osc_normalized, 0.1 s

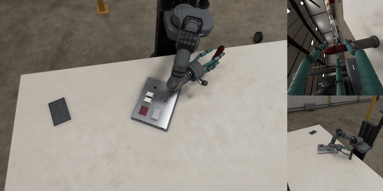R 389 110 149, -45 90 0, 44 22 -87, 80. Base. Camera 935 -365 1002, -40 4 -92, 14 99 -2

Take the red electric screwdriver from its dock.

[-0.018, 0.034, 0.003, 0.000, 0.000, 0.000, -0.25, 0.000, 0.000, 0.000]
